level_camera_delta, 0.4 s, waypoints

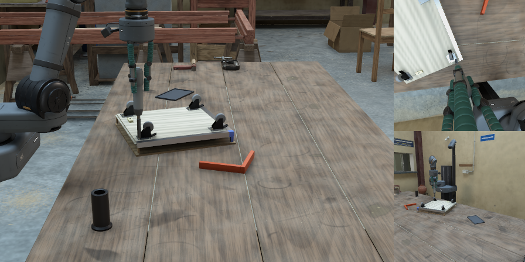R -175 443 1673, -2 100 -3, 63 -1 -78, 34. Base. Camera 649, 0 33 94, 100 1 0

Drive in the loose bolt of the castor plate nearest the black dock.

R499500500500500499485 B500500500
